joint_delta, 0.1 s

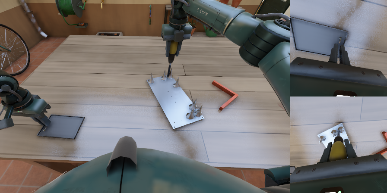R joints 92 21 -82 48 -95 97 27, 623 -202 159, 2 0 -100, 0 -100 0, 35. L joints 85 71 -99 109 -97 78 -153, 409 347 28, 0 1 -100, 21 98 1, 7. Torso joints 301. Base. Camera 107 -10 467, 66 -8 -75, -13 -99 0

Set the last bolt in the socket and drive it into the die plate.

R497498498496497498498466 L500499500499500500500501 B500500500
